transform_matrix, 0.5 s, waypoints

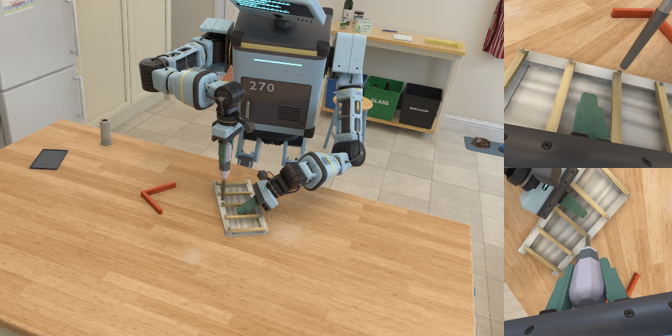R 505 -110 960, 0 0 -100, 96 -28 0, 33. L 522 -45 779, 27 -74 -61, -94 -34 0, 0. Base. Camera 1815 101 1665, -87 -8 -48, -14 99 8
right matrix: 0.282 0.959 0.000 0.505 0.959 -0.282 -0.004 -0.110 -0.003 0.001 -1.000 0.960; gripper: 0.033
left matrix: 0.206 -0.940 0.272 0.522 -0.574 -0.341 -0.745 -0.045 0.793 -0.002 -0.609 0.779; gripper: 0.000
base: 0.000 0.000 0.000

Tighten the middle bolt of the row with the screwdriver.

right matrix: 0.374 0.927 0.001 0.505 0.927 -0.374 -0.004 -0.109 -0.003 0.002 -1.000 0.954; gripper: 0.000
left matrix: 0.212 -0.940 0.266 0.521 -0.582 -0.340 -0.739 -0.044 0.785 0.002 -0.619 0.775
